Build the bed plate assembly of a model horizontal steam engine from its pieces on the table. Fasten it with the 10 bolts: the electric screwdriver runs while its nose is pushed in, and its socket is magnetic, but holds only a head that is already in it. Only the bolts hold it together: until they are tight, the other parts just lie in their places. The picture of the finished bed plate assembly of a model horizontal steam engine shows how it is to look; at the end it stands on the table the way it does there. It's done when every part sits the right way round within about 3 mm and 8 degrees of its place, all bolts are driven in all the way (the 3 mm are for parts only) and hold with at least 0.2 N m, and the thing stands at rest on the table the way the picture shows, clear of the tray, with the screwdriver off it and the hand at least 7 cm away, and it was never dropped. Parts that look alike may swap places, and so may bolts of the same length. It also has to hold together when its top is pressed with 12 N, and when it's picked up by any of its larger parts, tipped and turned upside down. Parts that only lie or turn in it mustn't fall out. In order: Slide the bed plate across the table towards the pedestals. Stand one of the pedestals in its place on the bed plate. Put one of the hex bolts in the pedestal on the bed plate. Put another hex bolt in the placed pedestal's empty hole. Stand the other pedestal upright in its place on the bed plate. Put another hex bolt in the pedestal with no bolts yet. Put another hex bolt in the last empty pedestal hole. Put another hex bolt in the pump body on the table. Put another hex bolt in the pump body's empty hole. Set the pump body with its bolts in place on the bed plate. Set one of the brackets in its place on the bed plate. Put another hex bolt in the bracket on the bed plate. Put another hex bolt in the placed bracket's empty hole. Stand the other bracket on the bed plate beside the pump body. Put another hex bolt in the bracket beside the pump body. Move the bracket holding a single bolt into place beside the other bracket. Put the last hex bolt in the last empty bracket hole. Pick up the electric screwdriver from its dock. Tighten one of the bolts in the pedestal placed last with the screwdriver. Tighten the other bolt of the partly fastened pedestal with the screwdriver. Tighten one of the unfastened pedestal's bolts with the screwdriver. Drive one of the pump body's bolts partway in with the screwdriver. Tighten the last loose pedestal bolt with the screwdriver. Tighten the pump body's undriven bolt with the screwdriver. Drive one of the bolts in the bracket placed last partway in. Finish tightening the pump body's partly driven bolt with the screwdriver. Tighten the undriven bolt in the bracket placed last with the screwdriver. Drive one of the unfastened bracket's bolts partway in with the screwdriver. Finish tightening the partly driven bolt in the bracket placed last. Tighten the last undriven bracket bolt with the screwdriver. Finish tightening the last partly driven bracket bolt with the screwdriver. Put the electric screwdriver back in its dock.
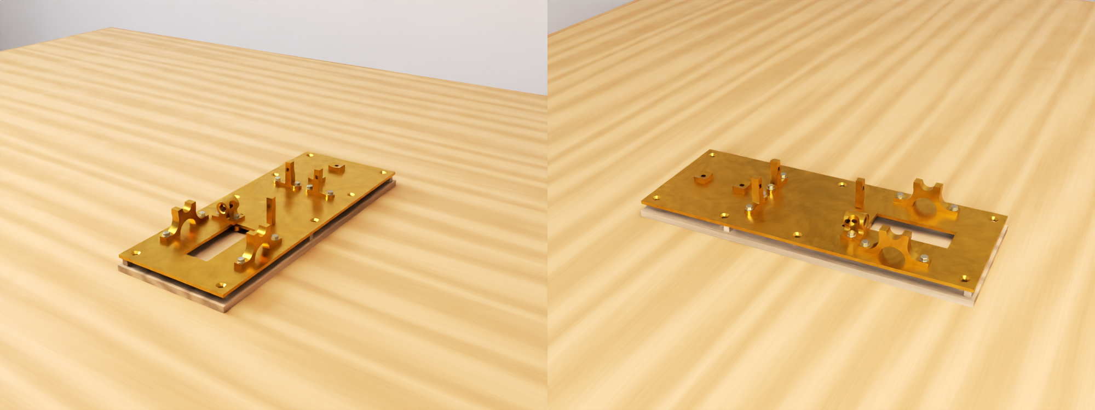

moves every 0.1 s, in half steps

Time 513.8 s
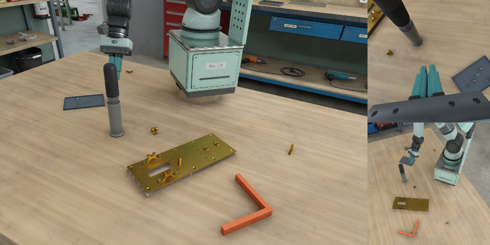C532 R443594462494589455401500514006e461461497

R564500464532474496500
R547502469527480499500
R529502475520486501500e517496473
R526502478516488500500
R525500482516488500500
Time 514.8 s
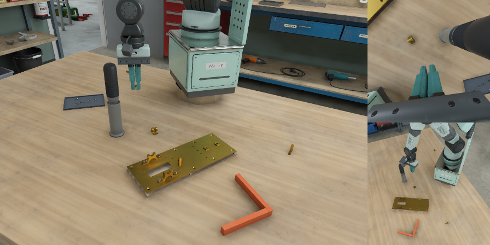C532 R465594447502600497402501481006e492460464

R542506459530478507500
R546516455532476508500
R548528452531476510500
R548540452528478510500
R542546456524482509500
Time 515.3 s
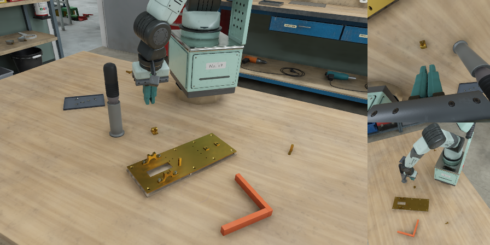C532 R477601435491597524408501461006e521475444

R534552466518484507500
R522554477510490506500
R516556487507494504500
R509554495
R505552497500498500500
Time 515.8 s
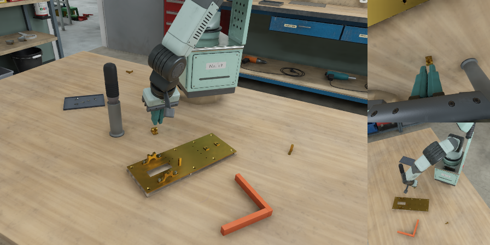C532 R481614431485594532411501455006e531492434

R504548498
R502536501
R500526500
R500518500
R500512500
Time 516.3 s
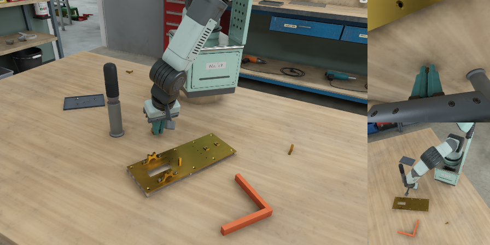C532 R482623430485594531411501455006e529499431

R500508500
R500506500
hold
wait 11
R498504499
R497504495
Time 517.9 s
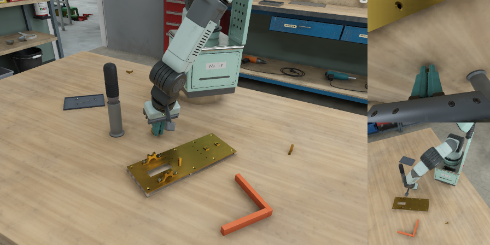C532 R482624430485594532411501455006e529500431

R497506495
R498506499
R500506500
R500504500
R500504500
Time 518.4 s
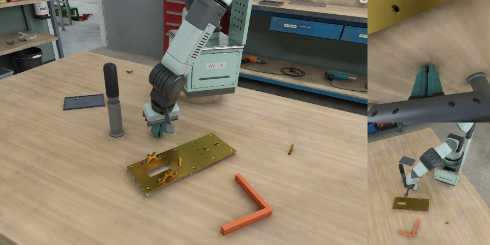C532 R482626430485594531411501455006e529501430

R500504500
R500504500
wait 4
R500504500500500500514
R500504500500500500504
hold
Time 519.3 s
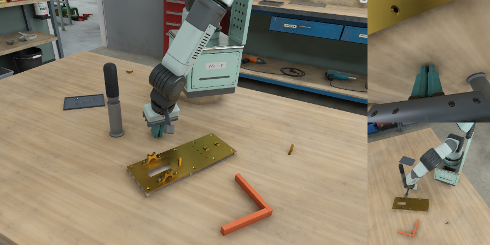C532 R482626430485593532411501455008e529501430

hold
hold
hold
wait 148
R500498500498500499500
R500488500
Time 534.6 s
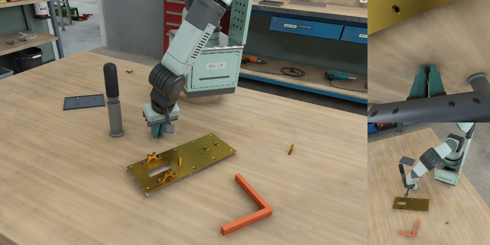C532 R482626430485594531411501455010e528501430

R495474506496500499500
R488462514493498496500
R478454526487498494500
R471452535482496490505
R466454547476496488500
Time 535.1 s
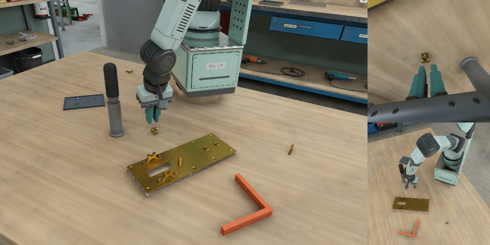C532 R477615436490598520412501453015e518486436

R462460555473496485500
R464470553474496484497
R470486545477496486500
R473494542479496488500
R471496541479496488500
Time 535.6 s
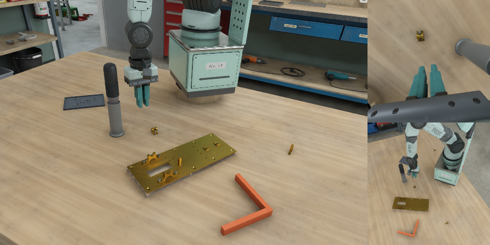C532 R468609448502600497414501449012e479471459

R471498538482498487500
R469498537480498486500
R468500538477496486500
R465500539476496485500
R462502539473496483500
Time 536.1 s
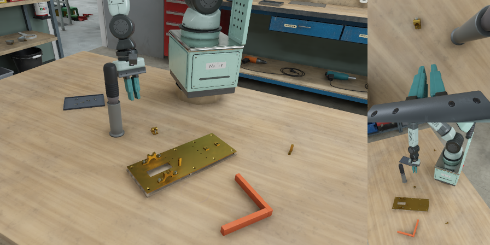C532 R460609458515596478416501446012e451473491

R455504541470496480500
R444504545468496479500
R436500543467496477500e464554634
R427498543467496477500
R420500543468494479500
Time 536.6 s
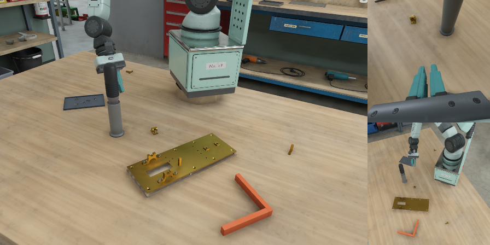C532 R443609470535581452419500442012e438486527

R415506549468494479500
R418512549470494477500
R423516548472496477500
R433522543475496479500
R446528533479496485500
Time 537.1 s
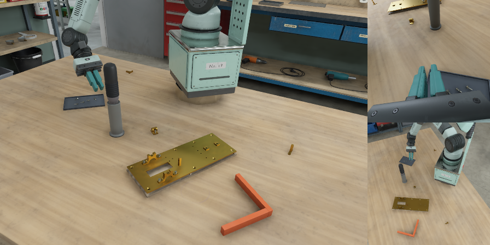C532 R423613482551558437422501438012e432509543

R461536525485498490500
R476538516491498492500
R488526508
R496510502498500499500
hold
